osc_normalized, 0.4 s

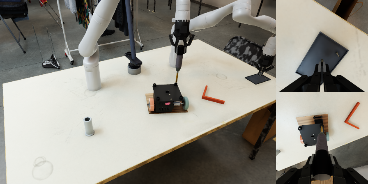R 397 68 323, 30 -15 -94, 50 87 2, 33. L 498 735 53, 0 0 -100, 87 48 0, 2. Camera 1190 -627 787, -71 39 -59, 48 88 1

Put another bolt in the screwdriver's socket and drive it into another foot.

[0.098, 0.038, 0.044, 0.195, 0.040, 0.001, 0.45, -0.073, -0.248, 0.063, 0.002, 0.005, -0.623, 1.00]
